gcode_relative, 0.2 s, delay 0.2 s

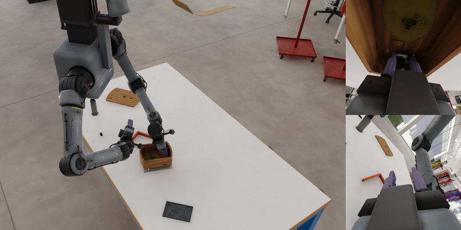R 196 -8 1013, -22 97 -10, 35 18 92, 46. L 408 8 820, 27 14 -95, -42 91 1, 37. Base. Camera 693 -1348 2277, -14 76 -64, 98 20 3

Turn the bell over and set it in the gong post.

T2 G91 G1 X1.4 Y1.0 Z-1.4 A-1.6 B2.7 C0.2 S0.0
